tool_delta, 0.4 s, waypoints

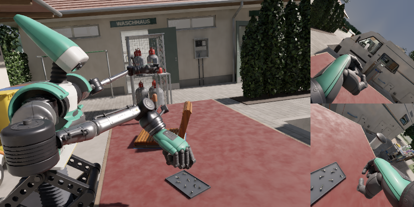R 45 359 609, 2 100 0, 83 -2 -55, 5, tips 18 33 107, 18 62 108, 6 43 74, -10 40 66, -21 39 59. L 13 97 1568, 72 13 -69, -70 17 -69, 5, tips 18 -32 107, 18 -62 108, 6 -43 74, -10 -40 66, -21 -39 60. Base. Camera 481, -2 22 97, 100 9 0

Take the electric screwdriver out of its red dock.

R499500511501499500499t500500500i500500500m500500500r500500500l500500500 L422503463508510486501t500501500i500500500m500500500l500500500 B500500500
